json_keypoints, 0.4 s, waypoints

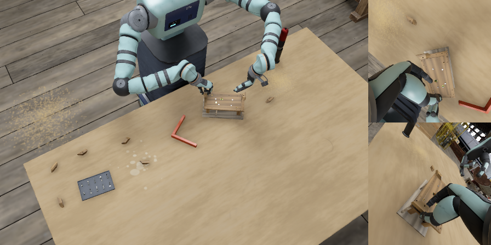R 445 -66 95, 1 0 -100, 60 80 0, 5, tips 13 28 104, 13 52 105, 5 37 53. L 560 28 184, -16 -83 -53, 22 -55 80, 18, tips 12 -18 105, 13 -61 105, 6 -37 62. Base. Camera 1254 -688 1492, -44 27 -86, 53 85 0
{"right": {"points": [444.1, -65.1, 215.1, 437.6, -75.5, 95.1, 452.5, -55.7, 95.1], "thumb": [12.8, 27.6, 104.0], "index": [12.8, 52.5, 105.1], "middle": [5.4, 37.5, 53.0]}, "left": {"points": [579.1, 127.9, 247.8, 564.5, 17.4, 199.5, 556.2, 38.6, 168.7], "thumb": [12.4, -17.8, 104.5], "index": [12.8, -61.0, 105.3], "middle": [5.7, -36.6, 62.1]}, "base": [0.0, 0.0, 0.000]}

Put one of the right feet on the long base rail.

{"right": {"points": [443.8, -65.1, 213.7, 439.0, -73.4, 93.6, 451.0, -57.4, 93.7], "thumb": [13.7, 36.4, 101.0], "index": [14.5, 43.7, 101.8]}, "left": {"points": [579.0, 127.7, 248.0, 564.5, 17.1, 199.6, 556.2, 38.3, 168.8], "thumb": [12.6, -18.3, 104.6], "index": [12.8, -61.1, 105.3], "middle": [5.7, -36.6, 62.2]}}
